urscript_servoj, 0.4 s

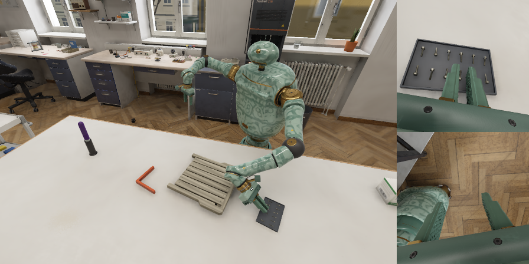R joints 133 80 -125 120 -119 100 -3, 412 -390 151, 0 0 -100, 17 -98 0, 58. L joints 80 49 -98 73 105 -143 20, 470 526 31, -35 77 -53, 91 41 0, 12. Torso joints 248. Base. Camera 977 821 823, -39 -71 -58, -88 47 0
servoj([2.3174, 1.3967, -2.1882, 2.0927, -2.0727, 1.7490, -0.0472]) # right
rq_move(122) # right
servoj([1.3907, 0.8511, -1.7054, 1.2801, 1.8239, -2.4980, 0.3559]) # left
rq_move(227) # left
set_torso([0.248])
set_base([0.000, 0.000, 0.0000])

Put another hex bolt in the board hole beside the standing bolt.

servoj([1.3657, 0.8400, -1.6972, 1.2570, 1.7869, -2.4631, 0.3308]) # left
